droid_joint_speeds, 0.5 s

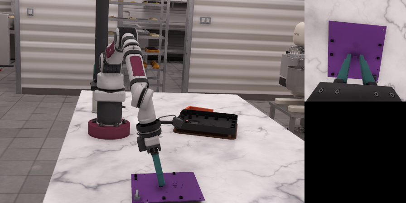R joints 81 62 65 3 61 74, 149 -516 29, 26 -1 -97, -4 -100 0, 26. Camera -8 -1574 498, 11 97 -22, 99 -10 5

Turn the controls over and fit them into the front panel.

[0.00, 0.03, -0.01, 0.01, -0.02, 0.00, 0.92]
